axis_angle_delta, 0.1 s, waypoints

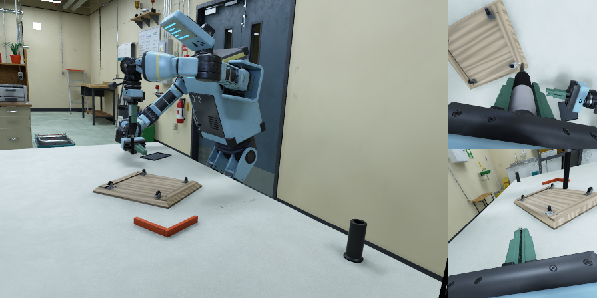R 449 83 76, -18 96 -23, 98 19 1, 2. L 545 213 246, -1 1 -100, 0 -100 -1, 31. Base. Camera 966 1506 419, -55 -81 -20, -83 55 6

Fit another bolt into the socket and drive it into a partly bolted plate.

right position: 0.3 0.7 0.2; rotation: 0.94 0.25 -0.24 4.0; gripper: 0.0
left position: -4.4 -5.9 1.3; rotation: -0.72 -0.26 0.64 0.4; gripper: 0.0
base: 0.0 0.0 0.0
